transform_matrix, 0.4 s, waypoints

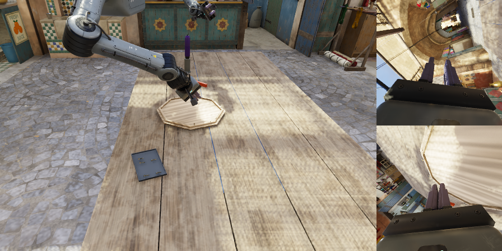R 415 -240 98, 30 67 -67, -66 -36 -66, 6. L 426 166 411, 20 -96 21, 61 -5 -79, 27. Base. Camera 537 -1257 595, -13 83 -54, 99 16 1
right matrix: 0.683 -0.665 0.303 0.415 -0.647 -0.358 0.673 -0.240 -0.339 -0.656 -0.675 0.098; gripper: 0.006
left matrix: -0.764 0.614 0.198 0.426 -0.284 -0.045 -0.958 0.166 -0.579 -0.788 0.209 0.411; gripper: 0.027
base: 0.000 0.000 0.000

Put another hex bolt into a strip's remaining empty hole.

right matrix: 0.423 -0.906 -0.030 0.384 -0.698 -0.347 0.626 -0.116 -0.577 -0.244 -0.779 0.091; gripper: 0.000
left matrix: -0.764 0.614 0.197 0.426 -0.284 -0.045 -0.958 0.166 -0.580 -0.788 0.209 0.411
